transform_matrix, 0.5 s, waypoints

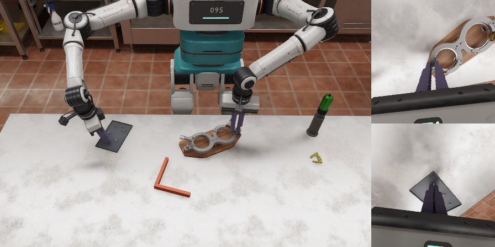R 453 -436 17, -8 19 -98, -92 -39 0, 2. L 447 76 60, 0 0 -100, -12 -99 0, 10. Base. Camera 1245 -138 984, -67 2 -74, 2 100 0
right matrix: 0.378 -0.922 -0.081 0.453 -0.901 -0.387 0.194 -0.436 -0.210 0.000 -0.978 0.017; gripper: 0.002
left matrix: 0.993 -0.118 0.004 0.447 -0.118 -0.993 0.001 0.076 0.004 -0.001 -1.000 0.060; gripper: 0.010
base: 0.000 0.000 0.000

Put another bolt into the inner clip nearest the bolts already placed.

right matrix: 0.659 -0.750 -0.064 0.466 -0.701 -0.643 0.308 -0.392 -0.272 -0.158 -0.949 0.049; gripper: 0.000
left matrix: 0.999 0.033 0.005 0.457 0.033 -0.999 0.002 0.066 0.005 -0.002 -1.000 0.086; gripper: 0.014
